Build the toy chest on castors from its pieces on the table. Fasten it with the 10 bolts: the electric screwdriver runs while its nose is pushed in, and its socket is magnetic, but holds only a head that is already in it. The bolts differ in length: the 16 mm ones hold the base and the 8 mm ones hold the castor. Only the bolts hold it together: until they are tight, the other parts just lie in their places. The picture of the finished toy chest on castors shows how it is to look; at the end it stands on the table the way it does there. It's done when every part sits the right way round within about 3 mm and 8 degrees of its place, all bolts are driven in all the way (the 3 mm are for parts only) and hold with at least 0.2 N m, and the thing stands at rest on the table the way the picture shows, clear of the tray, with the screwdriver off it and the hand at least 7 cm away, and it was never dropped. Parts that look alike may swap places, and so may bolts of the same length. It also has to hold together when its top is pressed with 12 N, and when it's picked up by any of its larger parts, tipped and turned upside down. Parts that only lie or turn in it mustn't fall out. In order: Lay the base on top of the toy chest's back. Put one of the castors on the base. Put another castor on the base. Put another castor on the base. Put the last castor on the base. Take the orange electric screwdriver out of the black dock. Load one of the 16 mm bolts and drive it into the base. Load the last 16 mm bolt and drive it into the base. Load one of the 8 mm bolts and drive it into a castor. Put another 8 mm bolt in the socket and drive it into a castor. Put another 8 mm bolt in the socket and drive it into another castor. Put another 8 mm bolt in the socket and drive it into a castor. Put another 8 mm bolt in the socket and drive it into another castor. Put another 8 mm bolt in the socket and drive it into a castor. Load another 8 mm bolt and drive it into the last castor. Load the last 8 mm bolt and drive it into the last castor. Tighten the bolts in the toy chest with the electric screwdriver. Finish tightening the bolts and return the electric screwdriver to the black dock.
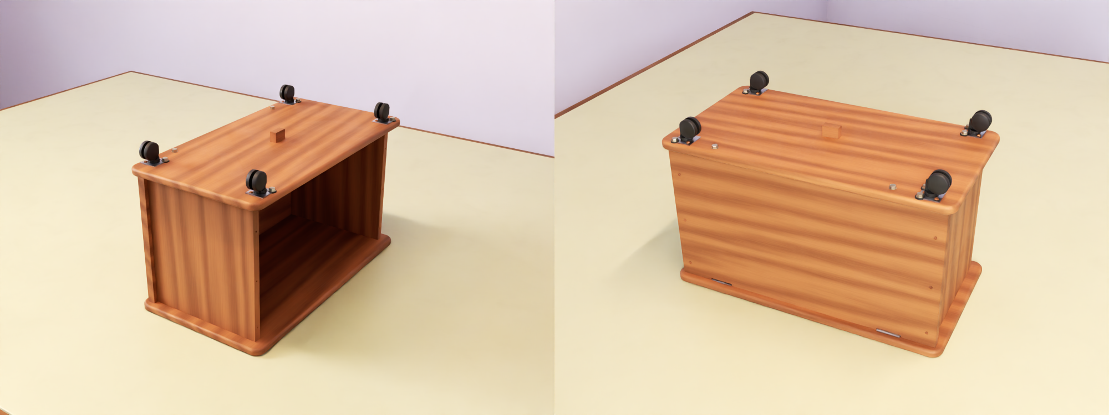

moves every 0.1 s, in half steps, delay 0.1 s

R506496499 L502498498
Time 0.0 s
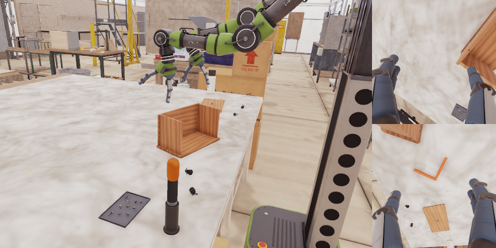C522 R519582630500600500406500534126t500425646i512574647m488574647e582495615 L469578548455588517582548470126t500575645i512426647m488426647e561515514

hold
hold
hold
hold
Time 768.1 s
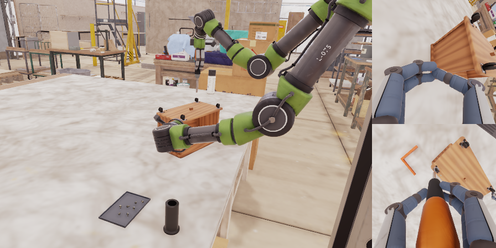C522 R519556594499600499519499402019t500482645i512519646m488517647e585544536 L487614499478557579562445556000t500505629i512496631m488495631e561557414

hold
hold
hold
hold
hold
hold
hold
hold
hold
hold
hold
hold
hold
hold
hold
hold
hold
hold
hold
Ri500483493
hold
Rt500521491
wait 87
R503494496 L503498496499500504500
R503486496 L502500492496502511500
R500476490500500502500 L499504484491506527500
R495460475497498504500 L494508470485510548500t500502500i500498500m500499500
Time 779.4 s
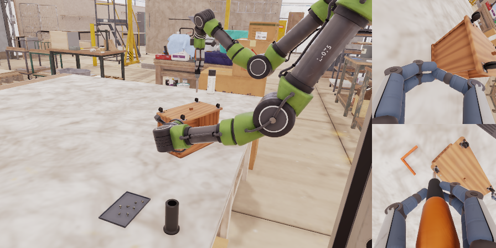C522 R519555594499600498519499402019t500482645i512519646m488517647e585544536 L487614499476557579564448557000t500505629i512496631m488495631e562557414

R486450448493494505500 L490512459477514565500t500505500i500495500m500496500
R473446419489490506500 L488514449473518578500t500506500i500494500m500494500
R463450395486486508500 L486516444467524585500t500506500i500494500m500494500
R459462378484484509500 L486518438462528588500
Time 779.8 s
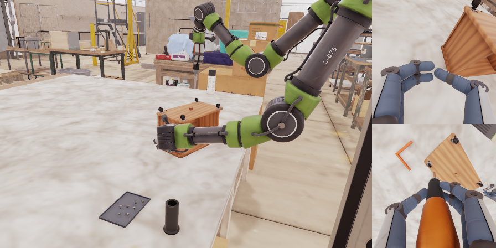C522 R515548585496600494522495403019t500482645i512519646m488517647e582542535 L484616492461555574582484555001t500510629i512491631m488491631e566560411

R457474374484484509500 L484518436459532586500t500503500i500497500m500497500
R457490374484484511500 L482516435457536583500i500498500
R457504374482484511500 L480514437456540579500t500503500i500497500m500497500
R458516370482484511500 L480516437453542576500
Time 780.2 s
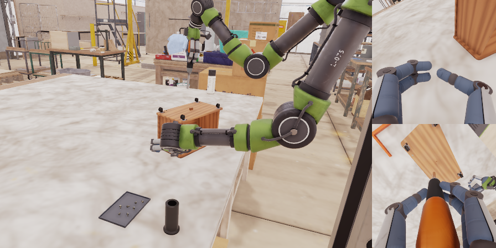C522 R507544564491598485532488406019t500482645i512519646m488517647e579542529 L481619482449547572585539535008t500514629i512488631m488488631e572562407

R456526369482484509500 L480518437449546572500t500503500i500497500m500497500
R455538375484486509500 L482518435446550567500
R457548386484486509500 L482516435445554563500t500502500i500498500m500498500
R460556390484486509500 L480516435442556558500
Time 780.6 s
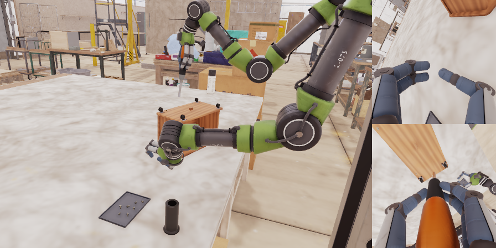C522 R499550542487596474541481411019t500482645i512519646m488517646e579545521 L477622471449546573564577497015t500517629i512485631m488485631e574563406

R466564393484486509500 L478516437439560553500t500502500i500498500m500498500
R469570396486486509500 L477518439438562547500i500498500m500498500
R472578401486488509500 L477516442435564540500t500503500i500497500m500497500
R470586404486488509500 L478514445432564534500t500502500
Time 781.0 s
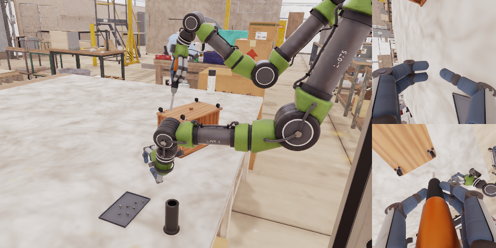C522 R492561523485593465549476416019t500482645i512519646m488517646e582548514 L473626460459556572528583451019t500519629i512482631m488483631e573562405

R470590413486490509500 L479510449428564523500t500502500
R473586421488490508500 L482508454423560509500
R480576435491492506500 L481506460417552496500
R487556451493494505500 L482506466413546485500
